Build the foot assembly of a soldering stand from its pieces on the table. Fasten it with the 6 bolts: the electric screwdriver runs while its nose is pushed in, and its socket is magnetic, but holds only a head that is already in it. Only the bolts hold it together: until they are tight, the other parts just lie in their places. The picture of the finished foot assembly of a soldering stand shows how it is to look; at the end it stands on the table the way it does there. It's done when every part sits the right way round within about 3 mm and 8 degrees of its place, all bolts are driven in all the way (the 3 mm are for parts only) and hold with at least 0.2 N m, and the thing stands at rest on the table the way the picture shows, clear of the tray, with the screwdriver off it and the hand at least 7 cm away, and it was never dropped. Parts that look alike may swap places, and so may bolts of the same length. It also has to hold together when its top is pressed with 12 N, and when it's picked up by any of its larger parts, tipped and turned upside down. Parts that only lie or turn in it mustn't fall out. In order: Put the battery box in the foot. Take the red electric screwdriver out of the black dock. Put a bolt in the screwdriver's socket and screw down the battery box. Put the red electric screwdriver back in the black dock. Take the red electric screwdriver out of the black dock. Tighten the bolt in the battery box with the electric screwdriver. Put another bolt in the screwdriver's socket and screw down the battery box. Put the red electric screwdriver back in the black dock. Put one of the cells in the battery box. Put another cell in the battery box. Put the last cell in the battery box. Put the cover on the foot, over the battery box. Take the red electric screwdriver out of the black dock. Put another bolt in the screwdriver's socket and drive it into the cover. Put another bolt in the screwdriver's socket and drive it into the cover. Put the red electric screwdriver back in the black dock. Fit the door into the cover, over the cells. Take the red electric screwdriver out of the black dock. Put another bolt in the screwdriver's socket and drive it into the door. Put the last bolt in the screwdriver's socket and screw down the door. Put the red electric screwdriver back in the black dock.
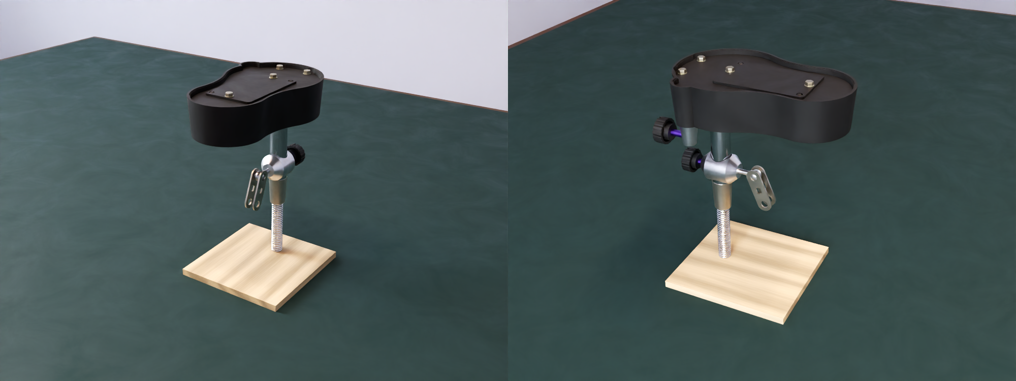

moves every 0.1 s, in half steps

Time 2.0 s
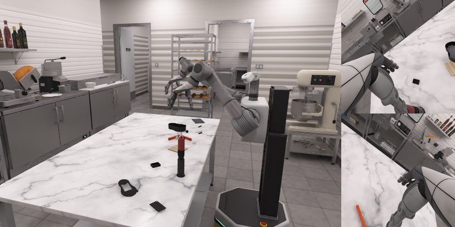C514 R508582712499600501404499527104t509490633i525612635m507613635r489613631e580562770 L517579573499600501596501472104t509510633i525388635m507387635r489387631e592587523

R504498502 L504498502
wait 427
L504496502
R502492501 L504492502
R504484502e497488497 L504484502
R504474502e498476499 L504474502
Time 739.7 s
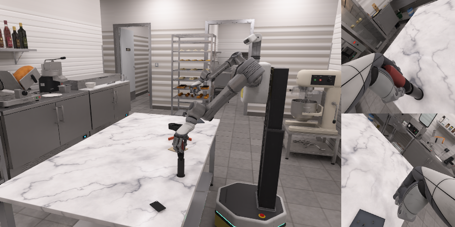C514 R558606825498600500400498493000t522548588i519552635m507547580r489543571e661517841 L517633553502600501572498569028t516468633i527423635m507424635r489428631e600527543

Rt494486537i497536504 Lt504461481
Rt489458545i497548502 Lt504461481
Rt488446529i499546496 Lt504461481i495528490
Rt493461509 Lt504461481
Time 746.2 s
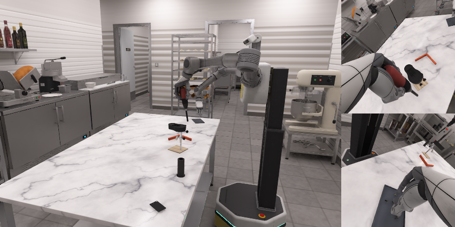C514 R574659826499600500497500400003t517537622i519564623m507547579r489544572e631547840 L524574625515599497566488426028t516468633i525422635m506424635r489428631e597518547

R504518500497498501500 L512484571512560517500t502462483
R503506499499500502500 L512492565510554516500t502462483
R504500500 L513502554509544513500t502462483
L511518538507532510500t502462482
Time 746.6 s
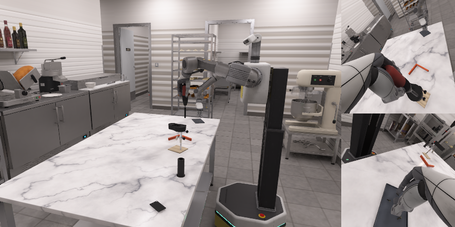C514 R574662826499600499497499400003t517537622i519565623m507547580r489544572e631549839 L526573639503600500533499405028t516468633i525422635m506424635r489428631e587533548

L508528521506520507500t502462482
L505534509t502462482
L504532502502502501500t502462483
L503524499t502462483m500512496
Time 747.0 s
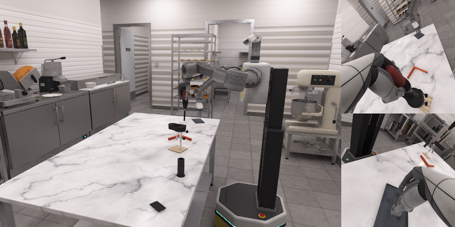C514 R574662826499600499497499400003t517537622i519565623m507547580r489544572e631549839 L526580642500600502524502403028t516468633i525423635m506424635r489428631e585539549

L503514499t502462482
Lt501462482
Lt501462483
Lt501462483
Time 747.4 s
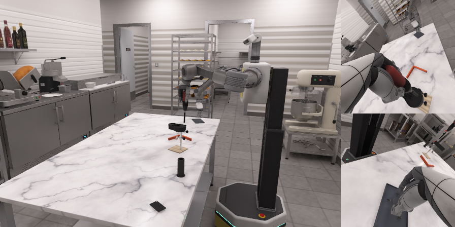C514 R574662826499600499497499400003t517537622i519565623m507547580r489544572e631549839 L526582642500600502524502403028t516468633i525423635m506424635r489428631e585540548

Lt501462483
Lt501462482
Lt501462482
Lt501462483
Lt501462483
Lt501462483
Lt501462483i497529490
Lt501462483
Lt501462483
Lt501462482
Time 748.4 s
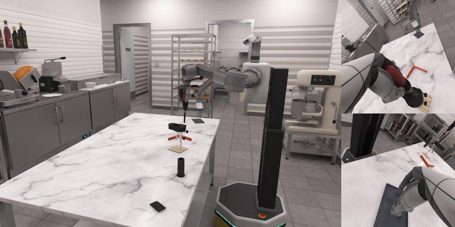C514 R574662826499600499497499400003t517537622i519565623m507547580r489544572e631549839 L526582642500600502524502403028t516468633i527423635m507424635r489428631e585540548

Lt501462482
Lt501462483
Lt501462483
Lt501462482
Lt501462482
Lt501462482
Lt501462482
Lt501462482
Lt501462482
Lt501462482
Lt501462482
Lt501462482i495529489
Lt501462482
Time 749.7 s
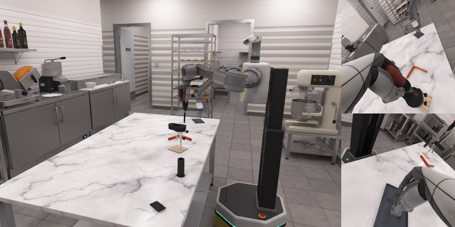C514 R574662826499600499497499400003t517537622i519565623m507547580r489544572e631549839 L526582642500600502524502403028t516468633i524422635m506424635r489428631e585540548

Lt501462482
Lt501462482m501512496
Lt501462482
Lt501462482
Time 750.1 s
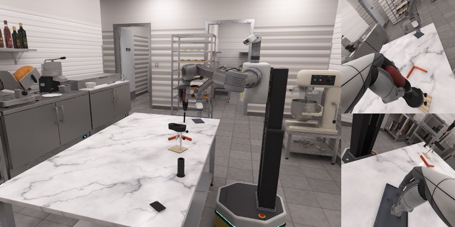C514 R574662826499600499497499400003t517537622i519565623m507547580r489544572e631549839 L526582642500600502524502403029t516468633i523422635m506424635r489428631e585540548

Lt501462482i499529490
Lt501462482
Lt501462482
Lt501462482
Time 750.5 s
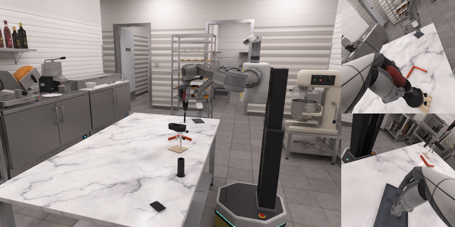C514 R574662826499600499497499400003t517537622i519565623m507547580r489544572e631549839 L526582642500600502524502403028t516468633i527423635m507424635r489428631e585540548

Lt501462482
Lt501462482
Lt501462482
Lt501462482
Lt501462482
Lt501462482
Lt501462482
Lt501462482
Lt501462482
Lt501462482i496529489
Lt501462482
R503506499 Lt501462482
R505514498500502500500 Lt501462482
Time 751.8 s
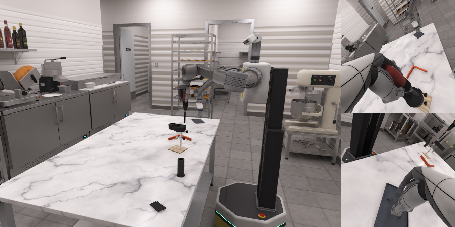C514 R574663826499600499497499400003t517537622i519565623m507547580r489544572e631549839 L526582642500600502524502403028t516468633i527423635m508424635r489428631e585540548

R507528499501504498500 Lt501462482
R509536500501506498500e486526492 Lt502462482
R509534500 Lt502462482
R506524501 Lt502462482
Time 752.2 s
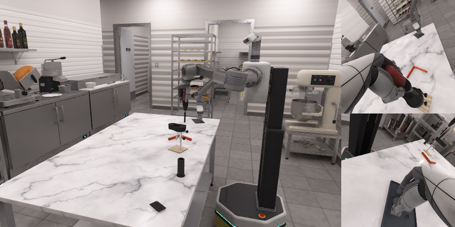C514 R576670826500600499494499400003t517537622i519565623m507547580r489544572e629554838 L526582642500600502524502403028t516468633i527423635m508424635r489428631e585539548

R505516498 Lt502462482
R502506501 Lt502462482
Lt502462482m499511496
Lt502462482
Lt502462482
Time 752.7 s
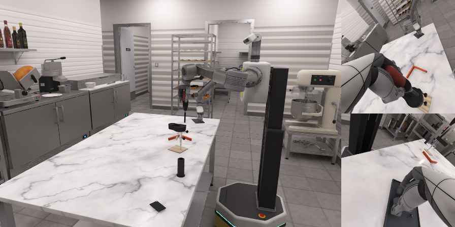C514 R576672826500600499494499400003t517537622i519565623m507547580r489544572e629556838 L526582642500600502524502403028t516468633i527423635m507424635r489428631e585539548

R503498499 Lt502462482i495529489m500512496
Lt502462482
Lt502462482
Lt502462482
R503500499 Lt502462482
Lt503462482
R500502500 Lt503462482
Lt503462482
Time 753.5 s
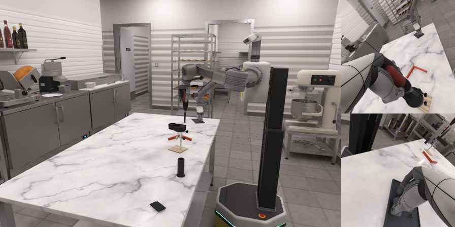C514 R576672826500600499494499400003t517537622i519564623m507547580r489544572e629556838 L526582642500600502524502403028t516468633i527423635m507424635r489428631e585539548

Rt500501500i499499501 Lt503462482
R503500499t500502499i500499500r500500499 Lt503462482
Rt500505499i500496499m500500497r500500497 Lt503462482
R502498501t501505499m500500496r500500497 Lt503462482
Rt500504499r500500497 Lt503462482i495530489
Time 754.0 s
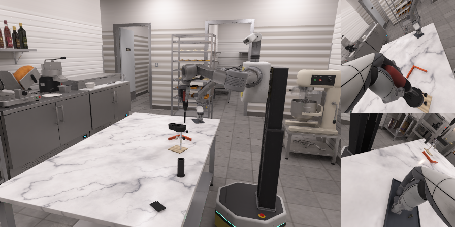C514 R576672826500600499494499400000t518541621i519561622m507547577r489544569e629556838 L526582642500600502524502403028t516468633i527423635m507424635r489428631e585539548

Rt500503499i500497499m500500497r500500497 Lt503462482
Rt500502500m500500497r500500497 Lt503461482m500511496
Rm500500497r500500497 Lt503461482i497530489
Rt499495501i499504502m499500503r500500502 Lt503461482
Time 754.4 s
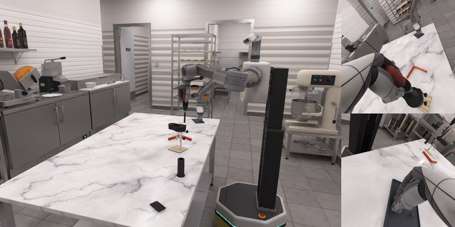C514 R576672826500600499494499400000t519543621i520559622m507547573r489544565e629556838 L526582642500600502524502403028t516468633i526423635m507424635r489428631e585539548

Rt500498501i500502502m499500507r500500506 Lt503461482
Rt500502501i500498502 Lt503461482
Rt500503501r500500503 Lt503461482
R503500499t500504500i500496500 Lt503461482
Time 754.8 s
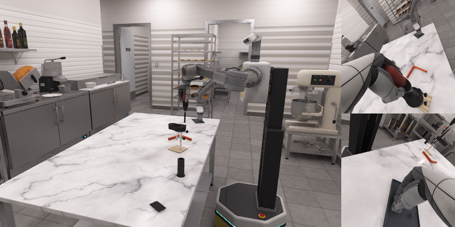C514 R576672826500600499494499400000t518543622i519558624m506547580r489544571e629556838 L526582642500600502524502403028t516468633i527423635m508424635r489428631e585539548

Rt500501500i500499500 Lt503461482
Rt500499500i500501500 Lt503461482
Rt500497500i500503500 Lt504461482
Rt499496500i499504500 Lt504461482
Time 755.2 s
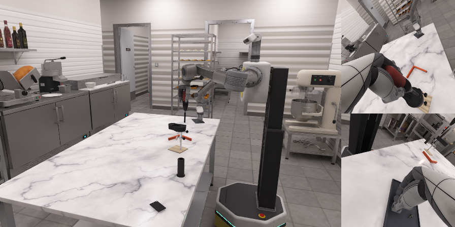C514 R576672826500600499494499400000t518542622i520559623m506547580r489544571e629556838 L526582642500600502524502403028t516468633i527423635m508424635r489428631e585539548

Lt504461482
Ri499504501 Lt504461482
Rt500498500i499504501 Lt504461482i495530489
Rt500497500i499506501 Lt504461482
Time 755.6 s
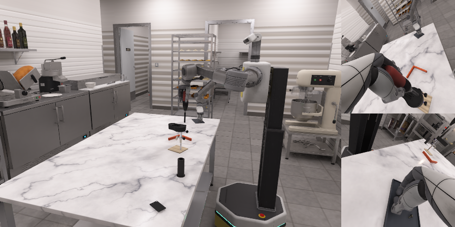C514 R576672826500600499494499400000t518539622i519562623m506547580r489544571e629556838 L526582642500600502524502403028t516468633i526423635m508424635r489428631e585539548

R501498498 Lt504461482
Rt500499500i499505501 Lt504461482
R502496501t500499500i499504501 Lt504461482i497530489
R502490501 Lt504461482
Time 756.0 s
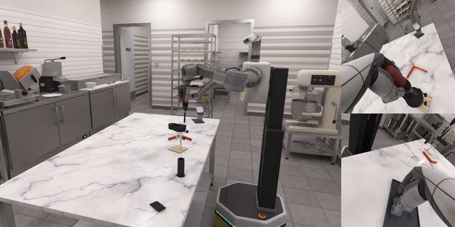C514 R576671826500600499494499400004t517537622i518567624m506547580r489544571e629556838 L526582642500600502524502403028t516468633i526423635m507424635r489428631e585539548

R501480498i500501501 Lt504461482
R496466498i500498500 Lt504461482
R493456501i500497499 Lt504461482
R495460502 Lt504461482
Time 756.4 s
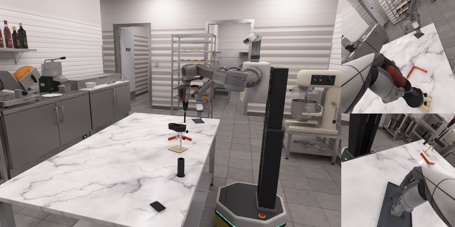C514 R574664826500600500494500400004t517537622i518566624m506547580r489544571e630552839 L526582642500600502524502403028t516468633i526423635m508424635r489428631e585539548

R497472501497500501500 Lt504461482
R498484499i500499500 Lt504461482
Lt504461482
Lt504461482
Lt504461482
Lt504461482
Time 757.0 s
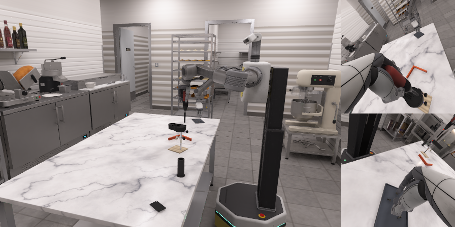C514 R574662826499600498494498400004t517537622i518566624m506547580r489544571e632550839 L526582642500600502524502403028t516468633i526423635m508424635r489428631e585539548

Lt504461482
Lt505461482
Lt505461482
Lt505461482
Lt505461482
Lt505461482
Lt505461482
Lt505461482
Lt505461482
Lt505461482
Lt505461482
Lt505461482
Lt505461482
Lt505461482
R504504500 Lt505461482
R505512498e487508494 Lt505461482
R507526494500498500500 Lt505461482
R510536493502496501500 Lt505461482
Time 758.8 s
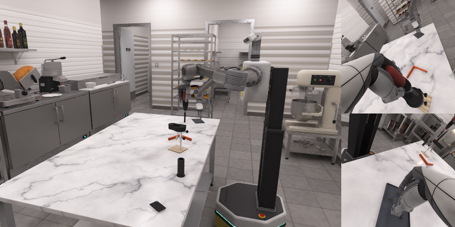C514 R574665826499600498495498400004t517537622i518566624m506547580r489544571e630551839 L526582642500600502524502403028t516468633i526423635m508424635r489428631e585538548

R509538495503496499500 Lt505461482
R505528498 Lt505461482
R503516499 Lt505461482
R502508501 Lt505461482
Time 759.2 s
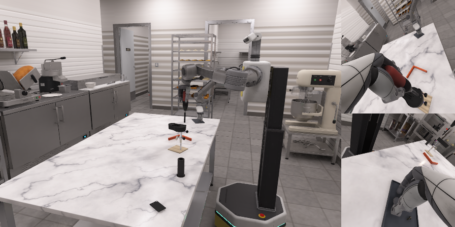C514 R575671825500600499496499400004t517537622i518566624m506547580r489544571e629556838 L526582642500600502524502403028t516468633i526423635m508424635r489428631e585539548

Lt506461482
Lt506461482
Ri500499500 Lt506461482
Lt506461482
Lt506461482
Ri500499500 Lt506461482
Lt506461482
R503500499 Lt506461482
Ri500499500 Lt506461482
Lt506461482
Ri500499500 Lt506461482
Lt506461482
Lt506461482
Lt506461482
Lt506461482
Lt506461482
Lt506461482
Rt500501500 Lt506461482
R504500502t500502499i500498499 Lt506461482
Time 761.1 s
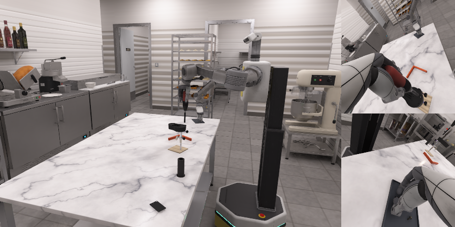C514 R575672825500600499496499400003t517537622i519565623m506547580r489544571e629556837 L526582642500600502524502403028t516468633i526423635m508424635r489428631e585539548

Rt500504499i500496499m500500497r500500497 Lt506461482
Rt501505498i501495498 Lt507461482
R502500501t500504499m500500496r500500497 Lt507461482
Rt500503499i501497499m500500497r500500497 Lt507461482
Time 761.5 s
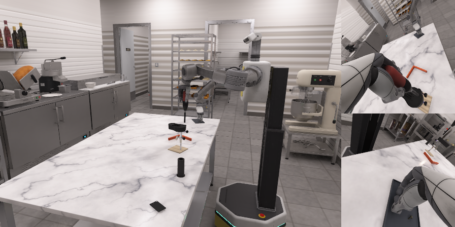C514 R576672826500600499496499400000t518542621i520560622m507547576r489544568e629557837 L526582642500600502524502403028t516468633i526423635m508424635r489428631e585539548

R500500500t500501500i500499500m500500497r500500497 Lt507461482
Rt500502500i500499500m500500497r500500497 Lt507461482
R503500499t500502500i500499500m500500497r500501497 Lt507461482
Rt500502500i500498500m500500497r500501497 Lt507461482m499511497
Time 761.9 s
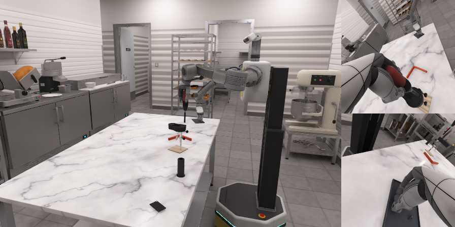C514 R575672826500600499496499400000t519544621i520558621m507547572r489544564e629557837 L526582642500600502524502403028t516468633i526423635m507424635r489428631e585539548

Rt499500500i500499500m500501497 Lt507461482
R502500501t500501500i500498500r500501499 Lt507461482
R502502501t500502500m500501499r500501499 Lt507461482i495531489
Rm500501499r500501499 Lt507461482
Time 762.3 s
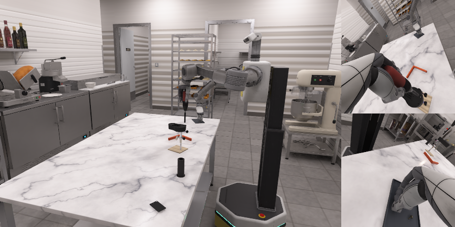C514 R576672826500600499496499400000t519544621i520557621m507548569r489546562e629557837 L526582642500600502524502403029t516468633i523422635m506424635r489428631e585539548

Rt500502500 Lt507461482i497530489
Ri500498500 Lt507461482
Lt507461482m501512496
Lt506461482
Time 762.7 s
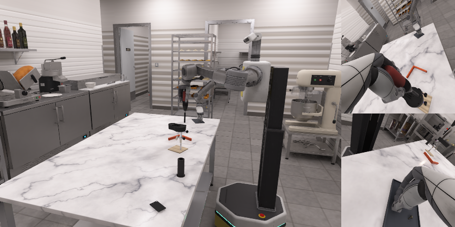C514 R576672826500600499496499400000t519544621i520557622m507548569r489546561e629557837 L526582642500600502524502403028t516468633i524422635m506424635r489428631e585539548

Rt500503500 Lt506461482
Rt500503499 Lt506461482
Rt500503499 Lt506461482
Rt500503499i500497499 Lt506461482
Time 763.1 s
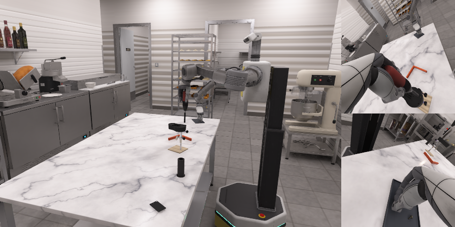C514 R576672826500600499496499400000t519544621i520557622m507548569r489546561e629557837 L526582642500600502524502403028t516468633i524422635m506424635r489428631e585539548

Rt500503499 Lt506461482
Rt500503499 Lt506462482
Rt500503499 Lt506462482
Rt500503499e609626496 Lt506462482
Rt500503499 Lt506462482
